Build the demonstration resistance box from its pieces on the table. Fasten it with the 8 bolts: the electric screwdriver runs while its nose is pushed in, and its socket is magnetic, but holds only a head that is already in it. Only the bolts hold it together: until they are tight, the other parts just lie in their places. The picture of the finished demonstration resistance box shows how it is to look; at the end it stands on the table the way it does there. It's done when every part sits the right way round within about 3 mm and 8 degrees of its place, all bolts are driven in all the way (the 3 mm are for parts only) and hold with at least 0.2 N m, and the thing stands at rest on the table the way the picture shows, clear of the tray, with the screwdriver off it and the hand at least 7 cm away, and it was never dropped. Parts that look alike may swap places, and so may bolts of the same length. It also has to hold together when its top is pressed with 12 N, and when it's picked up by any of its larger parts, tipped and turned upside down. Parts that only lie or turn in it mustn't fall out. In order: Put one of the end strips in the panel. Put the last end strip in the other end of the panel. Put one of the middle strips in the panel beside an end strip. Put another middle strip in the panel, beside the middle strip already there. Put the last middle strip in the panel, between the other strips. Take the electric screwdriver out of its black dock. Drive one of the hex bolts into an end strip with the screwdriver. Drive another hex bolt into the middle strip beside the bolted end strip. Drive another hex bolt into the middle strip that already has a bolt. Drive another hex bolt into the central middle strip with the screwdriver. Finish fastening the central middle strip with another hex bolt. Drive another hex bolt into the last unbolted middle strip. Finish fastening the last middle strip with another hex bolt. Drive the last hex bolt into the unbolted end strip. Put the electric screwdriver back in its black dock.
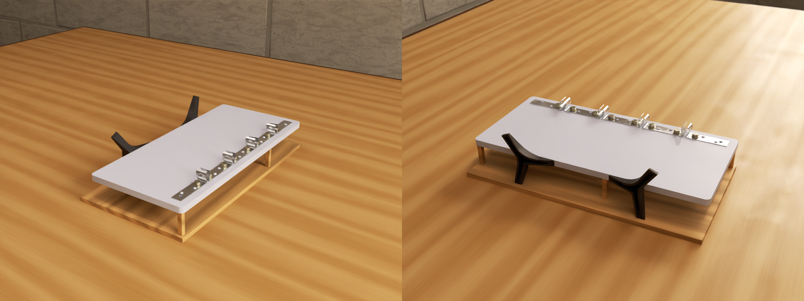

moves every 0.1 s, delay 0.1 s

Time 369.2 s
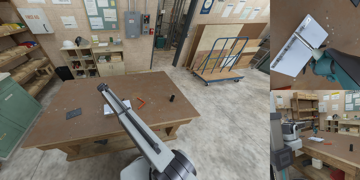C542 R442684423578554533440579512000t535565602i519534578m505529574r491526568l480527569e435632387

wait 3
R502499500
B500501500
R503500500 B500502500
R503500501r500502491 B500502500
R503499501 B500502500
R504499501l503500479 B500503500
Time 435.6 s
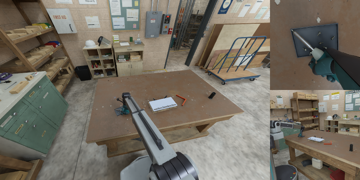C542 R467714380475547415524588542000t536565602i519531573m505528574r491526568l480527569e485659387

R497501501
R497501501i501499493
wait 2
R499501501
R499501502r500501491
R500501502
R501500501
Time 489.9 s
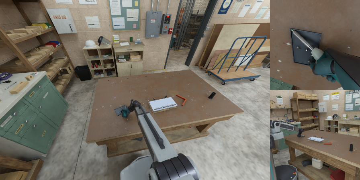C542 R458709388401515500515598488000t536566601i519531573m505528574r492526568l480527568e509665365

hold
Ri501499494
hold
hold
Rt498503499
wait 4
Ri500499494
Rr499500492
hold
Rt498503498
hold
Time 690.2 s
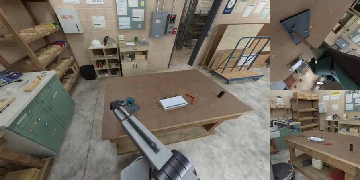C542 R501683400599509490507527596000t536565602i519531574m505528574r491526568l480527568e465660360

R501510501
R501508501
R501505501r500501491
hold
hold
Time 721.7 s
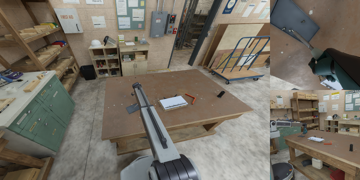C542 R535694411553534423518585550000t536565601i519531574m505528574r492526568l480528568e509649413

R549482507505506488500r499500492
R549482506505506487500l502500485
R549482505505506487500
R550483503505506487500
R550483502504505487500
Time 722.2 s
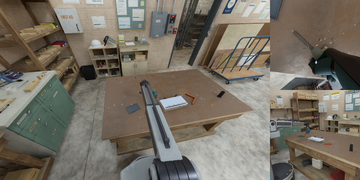C542 R562685414551529419543573553000t536565601i519531574m505528574r491526568l480527568e527645416

R550484501504505487500
R550484499504505487500
R550484497504506486500r500501492
R551485496504506486500
R551486494504505486500
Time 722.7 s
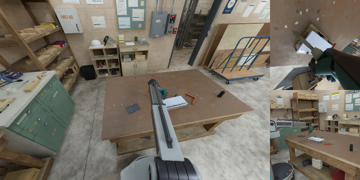C542 R585678413547524415563558551000t536565601i519531574m505528574r491526568l480527568e545643417

R551486493503505485500
R550487491503505485500
R549488490503504485500
R548488488503504485500
R545490488502504486500
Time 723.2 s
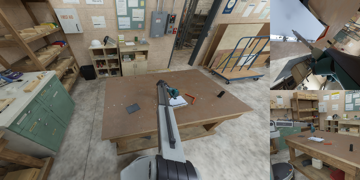C542 R615670407544515411582534546000t536565601i519531574m505528574r491526568l480527568e564646415

R540494488502504487500r501500492
R531499490501503489500t498503499
R521502493500502493500
R510504497
R503504500501500499500i500500494
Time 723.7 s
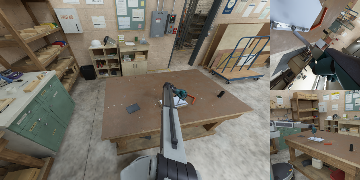C542 R626671403541511409588522542000t536565602i519531574m505528574r492526568l480527568e576651413

Rr500500492l503501485
hold
R500499501500499500500
Ri501499494
Rr499500492
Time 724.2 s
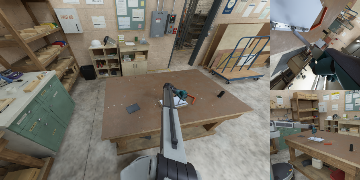C542 R627671403542510410588521543000t536566602i519532573m505528574r492526568l480528568e576652413

R499500500501500500500t498502499l502500485
hold
hold
hold
hold
hold
Ri501498494
Rr500501492
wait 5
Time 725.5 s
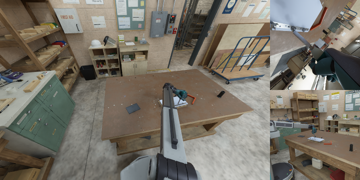C542 R627671403542511410588521543000t536565602i519531574m505528574r492526568l480527568e576652413

hold
hold
hold
hold
Rr501500492
hold
hold
Rt498503498
Ri502499494
Rr500500492
hold
Ri501499494
hold
Rr499500492
Rt498502499
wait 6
R500500500r500501492
R500502500i500499494
R500505500
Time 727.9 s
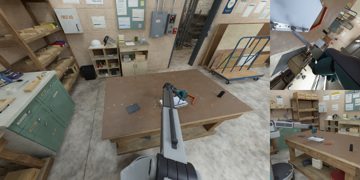C542 R627671403542511410588521543000t536565601i519531574m505528574r491526568l480527568e576652412

R500507501
R500508501
R500508500
R500506500i501499494
R500503500
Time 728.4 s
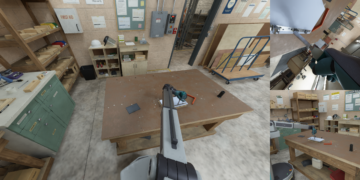C542 R627676403542511410588521543000t536565602i519531574m505528574r492526568l480527568e576656413

R500501501
hold
R499500500
Rr501500492
hold
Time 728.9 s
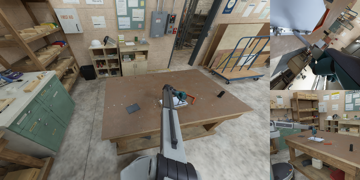C542 R627676403542511410588521543000t536565602i519531574m505528574r492526568l480527568e576656413

hold
hold
hold
Rr500500492
hold
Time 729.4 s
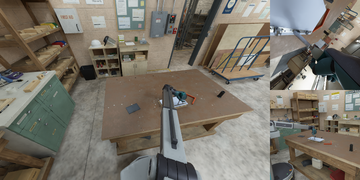C542 R627676403542511410588521543000t536565602i519531574m505528574r492526568l480527568e576656413

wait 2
Rr499500492
R500502500
R500506500
R501506500
R501506500
R500505500
R500504500t499503499i502499494
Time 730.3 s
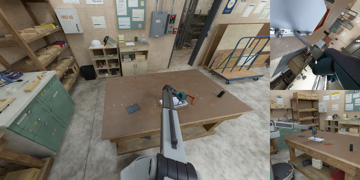C542 R627678403542512410588521543000t536565602i519531574m505528574r491526568l480527568e576657413

Rr501501492
hold
hold
hold
R500504501i501499494
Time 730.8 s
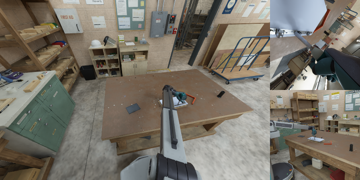C542 R627678403542512410588521543000t537565602i519531574m505528574r492526568l480527568e576657412

Rt498503498
hold
hold
hold
hold
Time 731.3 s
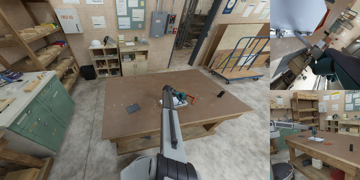C542 R627679403542513410588521543000t536565602i519531574m505528574r492526568l480527568e576658412

Ri500499494
R500504502
Rl503501485
Rr500500492
hold
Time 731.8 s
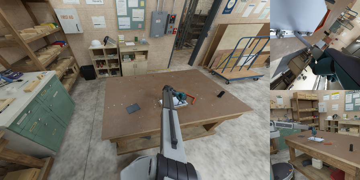C542 R627679403542512410588521543000t536565602i519531574m505528574r492526568l480527568e576658413

hold
hold
R500503501
hold
hold
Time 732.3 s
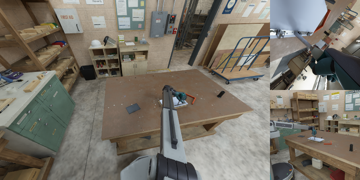C542 R627679403542512410588521543000t536565602i519531574m505528574r492526568l480528568e576658413

R500503501i501499494
hold
Rt498503498
hold
R500503501l502500485
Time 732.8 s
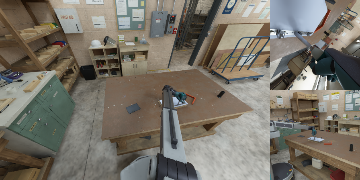C542 R627679403542512410588521544000t536565601i519531574m505528574r492526568l480528568e576658413

Rt498503499
hold
hold
hold
hold
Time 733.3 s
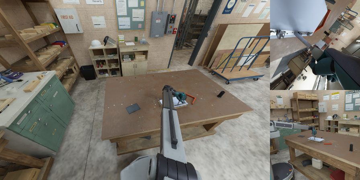C542 R627679403542512410588521543000t536565602i519531574m505528574r492526568l479527568e576658413

hold
Ri502500493
hold
Rl503501484
hold
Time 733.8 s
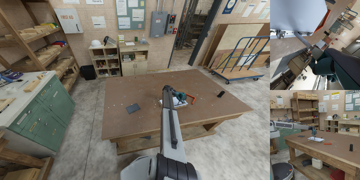C542 R627679403542512410588521543000t536565602i519532573m505528574r492526568l480528568e576658413

hold
R500493501
R500479502i501499494
R500475502
R499479501
R499488500
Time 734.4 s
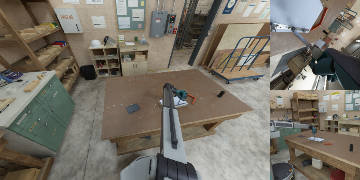C542 R627670403542511410588521543000t536566602i519532573m505528574r492526568l480528568e576651412

hold
R500499501
hold
hold
Rt498502499i501498494
hold
Rl502500484
hold
hold
hold
hold
Ri500499493l503500484
hold
Rt498503498
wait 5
Ri501499494r499500492
hold
Rt498502499
hold
hold
Rr500500492
Rl502500484
hold
hold
hold
hold
Ri502499494r501500492
Rl503500484
hold
hold
hold
hold
Ri501499494
hold
Rr500501492
Rt499502499
hold
Rr499500492
Ri500499494
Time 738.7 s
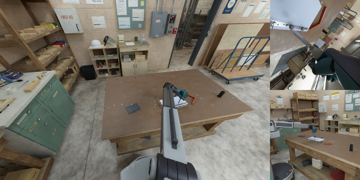C542 R627669403542511410588521543000t536565602i519531573m505528574r492526568l480527568e576650413

hold
hold
hold
hold
hold
Rt498503499
hold
hold
hold
Rr500501492
hold
hold
hold
Ri501499494
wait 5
Rr501500492
Rt497502499
hold
hold
Rr500500492
hold
hold
hold
hold
Rt498503499r499500492
R499500501
R494500504499498502500
R487501508498496505500
R477502514496492509500
R468504518494489511500
R459506522493486513500
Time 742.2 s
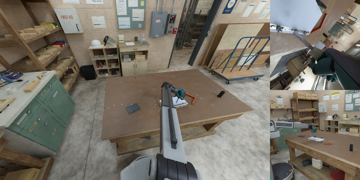C542 R618671409550510414580533551000t536565602i519531574m505528574r491526568l480527568e567649414

R455507523492484515500t499503498
R453508523492483515500r500500492
R453510522492483514500l502500485
R453511520492483513500
R452512518492483513500
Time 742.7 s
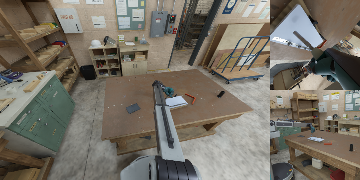C542 R596675420570512430553557563000t536565602i519531573m505528574r491526568l480527568e544646414

R452513517492483512500
R452513516492483512500r501501492
R451513514493483511500
R451513512493483511500t498503498
R451513510493483510500
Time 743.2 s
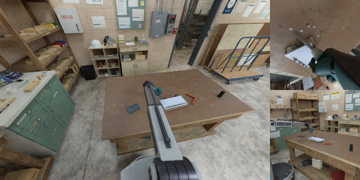C542 R570682429586518453519575564000t536565602i519531573m505528574r492526568l480527568e523646412

R451513509493483509500l503501484
R451513508493483509500r500500492
R451513506494483509500
R451512504494483509500
R452512503494482508500
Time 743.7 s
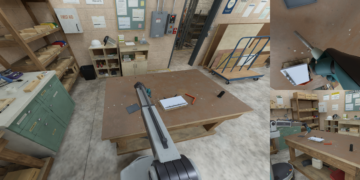C542 R541691434594528482485584553000t536566601i519531573m505528574r492526568l480528568e504647408

R452512503494482508500t498502499r499500492
R451511501495483508500
R450510500495483508500
R452511498495483507500l502500485
R457512498496485506500i502499494
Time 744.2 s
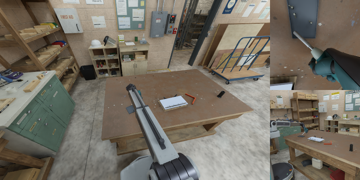C542 R514697435592539509461585535000t536566601i519531573m505528574r491526568l480528568e488648401

R465512498497488505500
R477512498498492504500
R488512499498495503500
R496510499
R500506500i501499494r500500492
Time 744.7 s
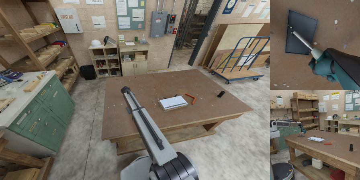C542 R503704435588543520452584526000t536565601i520531574m505528574r491526568l480527568e481652398

R501502501
hold
hold
Rr501501492
hold
Ri500499494
hold
hold
Rr500500492
hold
hold
Rt498502500
Rr499500492
hold
Rt498502499
hold
hold
Ri501498494
hold
Rt498502498r500501492l503501484
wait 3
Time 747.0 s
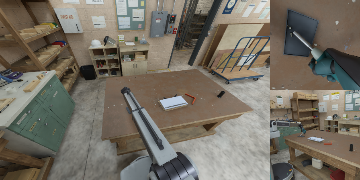C542 R503704435588544520452584526000t536565601i519531573m505528574r491526568l480528568e481653399

Rr501500492
Ri502499494
hold
hold
Rt498503499
hold
Rr500500493l502500485
hold
Ri501500494
hold
Rt499502499r499500492
hold
hold
hold
Ri500499494
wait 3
Rr500500493
Rt498502499
hold
hold
Rr501501493
hold
hold
Ri501498494
hold
hold
Rr500500492
hold
hold
Rr499500493
hold
hold
Rt498502499l503501484
hold
hold
R500500500
R500501499499499501500
R499502498499498501500r500500493
R498503496l502500484
R498505495500498501500i501499495
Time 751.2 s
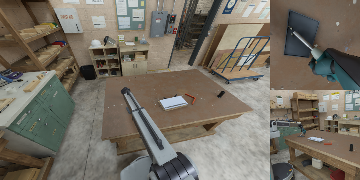C542 R502706434587544522451584524000t536565601i519531573m505528574r491526568l480527568e481654397

R500504495500499501500
R502502495499502500500r501500493
R504501496499504500500
R505500496500505501500
R506500497500506501500
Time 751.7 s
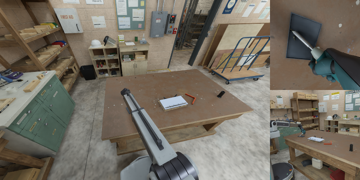C542 R503707431588544518452584526000t536565601i519531574m505528574r492526568l480527568e482655396

R507500497499506501500
R507500497499506500500
R507499497500506500500t498503499
R506499497500506501500r500500492
R507500496500507501500
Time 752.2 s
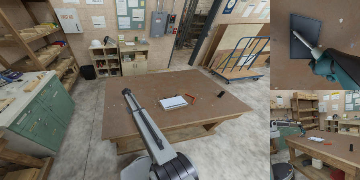C542 R506707429589544508455584531000t536565602i519531574m505528574r492526568l480527568e483655397

R507500496500507500500l503501484
R507499496500507500500
R507499495500507500500r499500493
R507500495500507501500
R508500495499508501500
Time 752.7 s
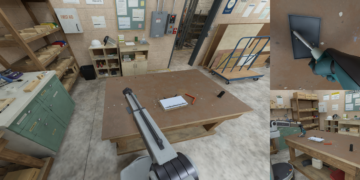C542 R510707426589545496460584537000t536565602i519531574m505528574r491526568l480528568e486655399

R508499495499508500500
R507499494500508500500
R507499493500508500500
R507499493500508500500l502500485
R507500493500508500500r500500493
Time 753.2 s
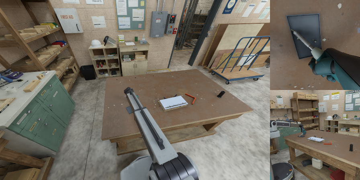C542 R514707422588544481467584543000t536565602i519531574m505528574r491526568l480528568e488655400

R507500493500508501500
R507500492500508501500
R506500491500509500500i501500494
R505499491500510500500
R504501492499509501500r501501493
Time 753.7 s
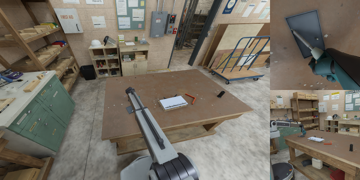C542 R516707417583544466474584548000t536566602i519532573m505528574r491526568l480527568e492655401

R502502493497507502500t497502499
R499505495495505503500
R497507497494503504500
R497507499494501505500t498502499i501499494
R497506500495500505500
